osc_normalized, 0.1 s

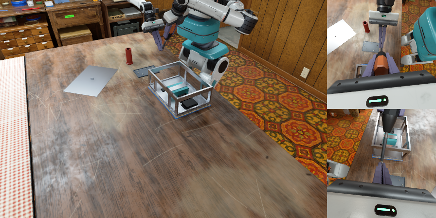R 390 41 920, 10 66 -74, 98 -17 -2, 2. L 408 133 1045, -12 -52 -85, -99 -1 15, 34. Base. Camera 1174 1041 1522, -48 -59 -65, -78 63 0

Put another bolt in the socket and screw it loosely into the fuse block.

[0.000, 0.000, 0.000, 0.000, 0.000, 0.000, 1.00, 0.004, -0.007, -0.004, 0.000, 0.000, 0.000, 0.63, 0.000, 0.000, 0.000]
